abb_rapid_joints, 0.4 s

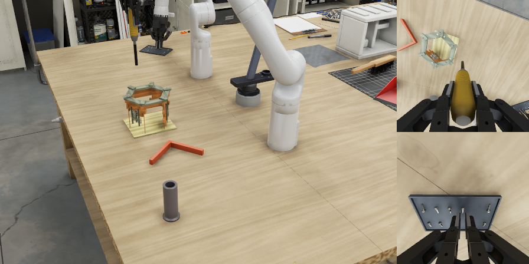R joints -98 42 -13 107 -4 42 -46, 120 -712 37, 19 19 -96, -68 74 1, 8. L joints 50 38 2 40 -2 101 -66, 427 -107 372, 0 -1 -100, 29 -96 1, 30. Camera 864 1395 827, -36 -78 -51, -91 42 0
T_ROB_R: MoveAbsJ [-98.4,42.0,-12.8,107.4,-3.8,42.1,-46.4], vmax, fine, tool0;
T_ROB_R: g_MoveTo 8.0;
T_ROB_L: MoveAbsJ [50.5,38.2,2.0,40.0,-1.6,101.4,-66.2], vmax, fine, tool0;
T_ROB_L: g_MoveTo 29.9;

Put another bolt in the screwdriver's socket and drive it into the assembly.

T_ROB_R: MoveAbsJ [-98.4,42.8,-12.7,107.9,-4.0,40.5,-46.3], vmax, fine, tool0;
T_ROB_R: g_MoveTo 0.0;
T_ROB_L: MoveAbsJ [50.5,38.2,2.0,39.8,-1.6,101.6,-66.2], vmax, fine, tool0;
T_ROB_L: g_MoveTo 0.0;
